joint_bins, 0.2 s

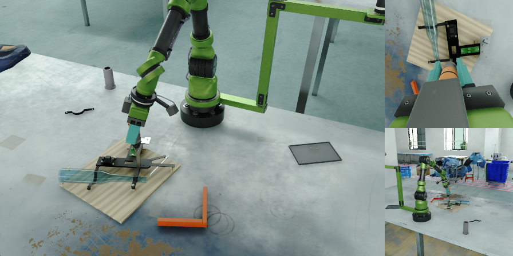R joints -8 10 -9 115 -35 57 64, 380 -63 154, 13 -28 -95, -92 -39 -1, 35. Camera 1054 430 787, -73 -33 -60, -41 91 0

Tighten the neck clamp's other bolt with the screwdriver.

128 128 128 128 128 129 128 68
